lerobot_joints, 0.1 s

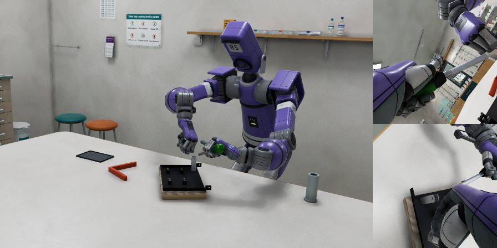R joints 111 14 -68 71 69 -79 -35, 629 0 857, 22 -33 -92, 16 94 -30, 0, tips 18 40 105, 19 54 107, 7 44 68, -10 42 61. L joints 85 22 -11 45 117 -63 -108, 740 173 903, 67 -58 -47, -6 58 -81, 0, tips 66 -95 79, 21 -31 72, 5 -28 61, -10 -25 54. Torso joints 311. Base. Camera 1763 924 1324, -76 -61 -23, -63 77 4
{"right_j1.pos": 110.5, "right_j2.pos": 14.2, "right_j3.pos": -67.9, "right_j4.pos": 71.4, "right_j5.pos": 69.3, "right_j6.pos": -79.2, "right_j7.pos": -35.3, "right_grip.pos": 0, "right_thumb_x.pos": 18.1, "right_thumb_y.pos": 40.3, "right_thumb_z.pos": 105.3, "right_index_x.pos": 19.2, "right_index_y.pos": 53.6, "right_index_z.pos": 107.0, "right_middle_x.pos": 6.6, "right_middle_y.pos": 44.0, "right_middle_z.pos": 68.0, "right_ring_x.pos": -10.0, "right_ring_y.pos": 41.7, "right_ring_z.pos": 60.6, "left_j1.pos": 84.7, "left_j2.pos": 21.8, "left_j3.pos": -10.6, "left_j4.pos": 45.2, "left_j5.pos": 116.8, "left_j6.pos": -62.7, "left_j7.pos": -108.1, "left_grip.pos": 0, "left_thumb_x.pos": 65.7, "left_thumb_y.pos": -95.0, "left_thumb_z.pos": 79.0, "left_index_x.pos": 21.1, "left_index_y.pos": -30.8, "left_index_z.pos": 72.2, "left_middle_x.pos": 5.0, "left_middle_y.pos": -28.0, "left_middle_z.pos": 60.5, "left_ring_x.pos": -10.5, "left_ring_y.pos": -25.2, "left_ring_z.pos": 53.7, "t1.pos": 311.2, "forward.pos": 0.0, "left.pos": 0.0, "turn_left.pos": 0.0}

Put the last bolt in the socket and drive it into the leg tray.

{"right_j1.pos": 111.7, "right_j2.pos": 10.9, "right_j3.pos": -69.0, "right_j4.pos": 67.8, "right_j5.pos": 73.4, "right_j6.pos": -79.3, "right_j7.pos": -53.3, "right_grip.pos": 0, "right_thumb_x.pos": 18.3, "right_thumb_y.pos": 41.6, "right_thumb_z.pos": 104.4, "right_index_x.pos": 19.4, "right_index_y.pos": 51.9, "right_index_z.pos": 105.8, "right_middle_x.pos": 6.6, "right_middle_y.pos": 44.1, "right_middle_z.pos": 68.0, "right_ring_x.pos": -9.9, "right_ring_y.pos": 41.7, "right_ring_z.pos": 60.6, "left_j1.pos": 84.1, "left_j2.pos": 21.9, "left_j3.pos": -10.5, "left_j4.pos": 46.2, "left_j5.pos": 116.7, "left_j6.pos": -61.9, "left_j7.pos": -107.8, "left_grip.pos": 0, "left_thumb_x.pos": 64.7, "left_thumb_y.pos": -95.5, "left_thumb_z.pos": 79.8, "left_index_x.pos": 21.7, "left_index_y.pos": -31.1, "left_index_z.pos": 66.1, "left_middle_x.pos": 5.1, "left_middle_y.pos": -31.6, "left_middle_z.pos": 58.7, "left_ring_x.pos": -11.4, "left_ring_y.pos": -28.9, "left_ring_z.pos": 50.5, "t1.pos": 311.1, "forward.pos": 0.0, "left.pos": -0.2, "turn_left.pos": 0.0}
